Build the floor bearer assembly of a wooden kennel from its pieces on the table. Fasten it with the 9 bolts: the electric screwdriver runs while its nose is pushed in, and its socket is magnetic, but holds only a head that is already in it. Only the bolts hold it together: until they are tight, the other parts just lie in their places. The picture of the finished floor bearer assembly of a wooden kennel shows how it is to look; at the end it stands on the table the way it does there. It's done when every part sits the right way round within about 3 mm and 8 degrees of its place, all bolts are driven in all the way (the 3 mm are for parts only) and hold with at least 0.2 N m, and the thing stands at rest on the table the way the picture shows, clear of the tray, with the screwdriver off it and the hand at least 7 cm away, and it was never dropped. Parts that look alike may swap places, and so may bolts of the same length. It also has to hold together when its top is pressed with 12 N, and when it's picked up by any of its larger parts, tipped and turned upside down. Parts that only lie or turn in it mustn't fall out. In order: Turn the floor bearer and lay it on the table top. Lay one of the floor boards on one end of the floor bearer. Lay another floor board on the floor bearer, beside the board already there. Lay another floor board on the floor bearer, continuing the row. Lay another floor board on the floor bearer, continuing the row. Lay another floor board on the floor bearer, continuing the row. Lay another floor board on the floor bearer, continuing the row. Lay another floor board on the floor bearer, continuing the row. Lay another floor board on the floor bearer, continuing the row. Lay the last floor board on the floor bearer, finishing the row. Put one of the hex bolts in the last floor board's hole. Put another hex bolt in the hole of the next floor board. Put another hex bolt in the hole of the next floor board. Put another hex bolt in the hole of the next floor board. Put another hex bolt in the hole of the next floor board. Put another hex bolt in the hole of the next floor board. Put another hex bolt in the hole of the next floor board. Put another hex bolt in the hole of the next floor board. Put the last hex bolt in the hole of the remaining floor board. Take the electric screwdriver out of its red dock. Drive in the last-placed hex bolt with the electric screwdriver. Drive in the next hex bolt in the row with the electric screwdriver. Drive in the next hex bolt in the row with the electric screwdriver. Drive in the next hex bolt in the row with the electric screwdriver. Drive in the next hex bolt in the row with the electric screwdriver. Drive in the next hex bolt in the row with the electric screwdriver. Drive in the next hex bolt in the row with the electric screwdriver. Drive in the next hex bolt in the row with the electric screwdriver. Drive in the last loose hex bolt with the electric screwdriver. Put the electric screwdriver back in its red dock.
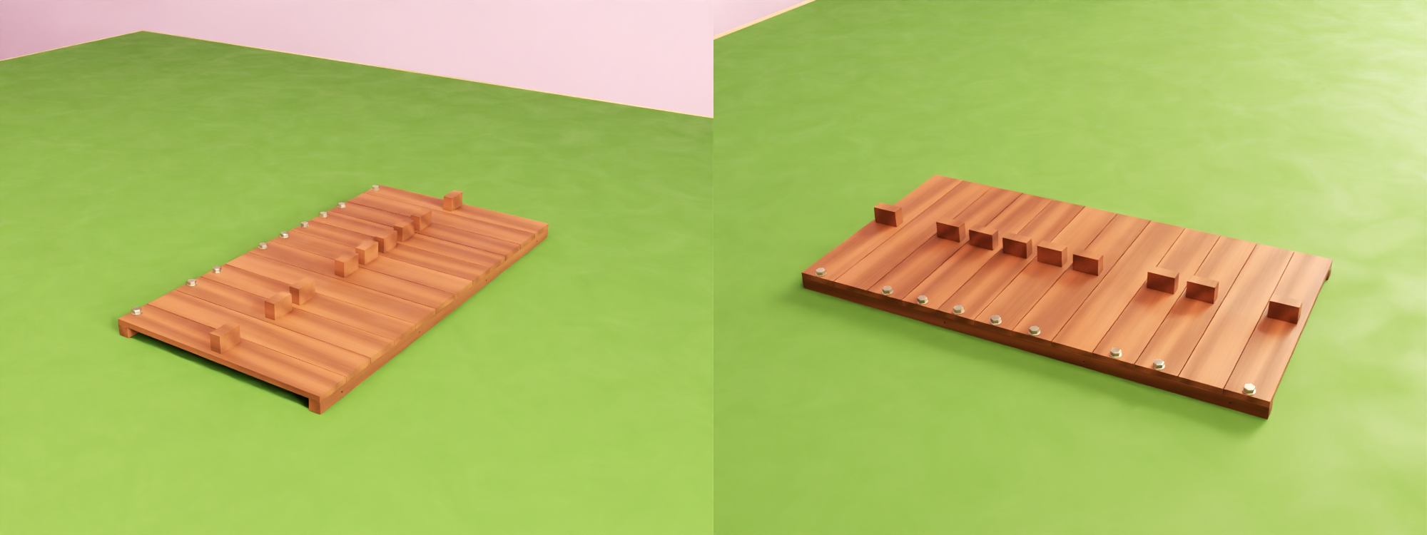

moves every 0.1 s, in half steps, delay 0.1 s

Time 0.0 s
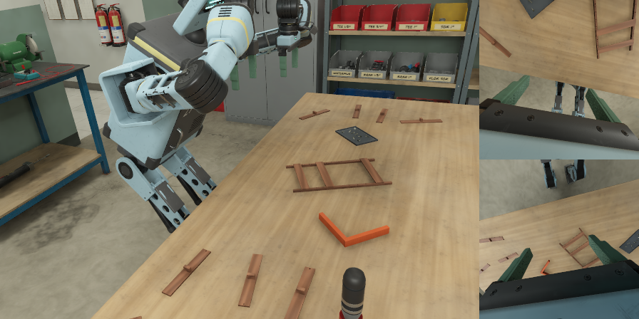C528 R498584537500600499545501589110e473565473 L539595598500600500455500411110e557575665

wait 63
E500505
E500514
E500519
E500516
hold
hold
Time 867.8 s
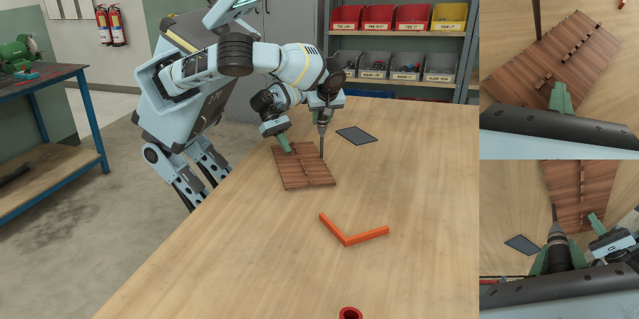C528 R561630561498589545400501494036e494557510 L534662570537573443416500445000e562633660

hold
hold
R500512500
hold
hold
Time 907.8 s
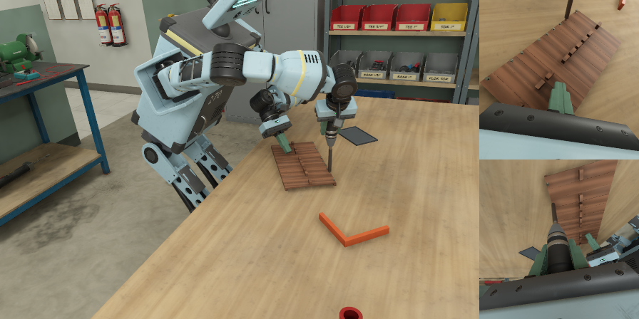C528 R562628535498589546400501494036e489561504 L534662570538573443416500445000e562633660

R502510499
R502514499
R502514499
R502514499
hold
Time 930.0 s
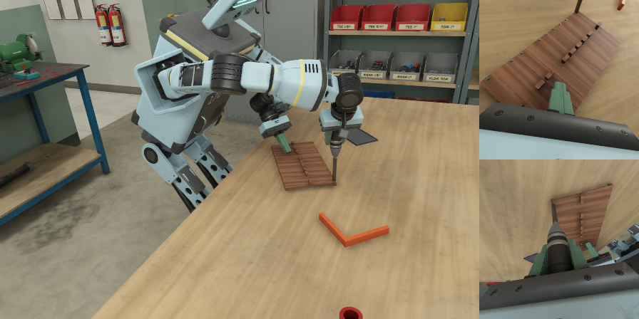C528 R563630522498589545400501494036e489567502 L534662570538573443416500445000e562634660

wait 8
R499508498
R500502500
R500494500
R502486499
R501476497
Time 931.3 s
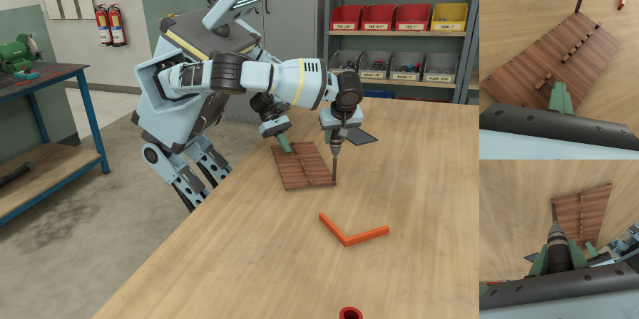C528 R563629522498589545400501494036e489567502 L534662570538573443416500445000e562634660

R501462497
R500458500 L501510502
R501454502 L501490502504500503524
R503458501 L504462507504498503500
R501468502 L509430518504496503500e519466488
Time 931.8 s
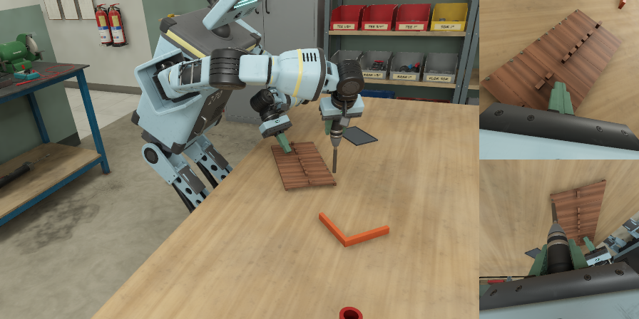C528 R563620522498589546400501494036e488563503 L534661570537574444416500445000e562633659

R498482501 L522430538510490506500
L539444563513482509500
L547460579515476512500e526468543
L549466583516476514500e537442551
L549466583516476514500e545416558
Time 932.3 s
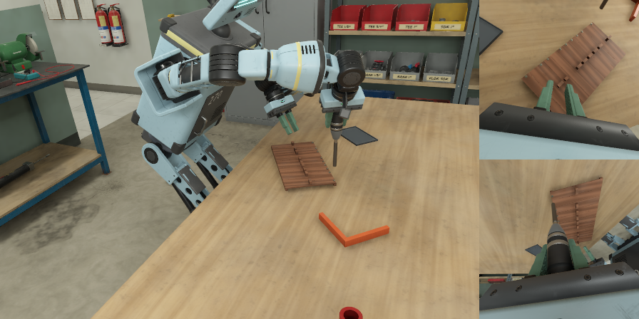C528 R563616522498589546400501494036e488561503 L541646582538581455424500436024e568625663

L550466585516476514500e543402568
L551468586515474517500e533404578
L552470588515474517500e518424588
L552472588514474518500e505434594
L552474588512474519500
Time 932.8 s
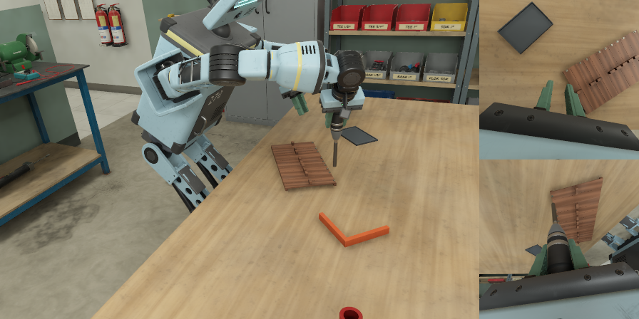C528 R563616522498589546400501494036e488561503 L555637605534591475440500420024e577603682

L552478588512474519500e487466594
L552480588513474520500
L550484589511476521500
L550488589510476520500
R500498500 L549492587508474521500
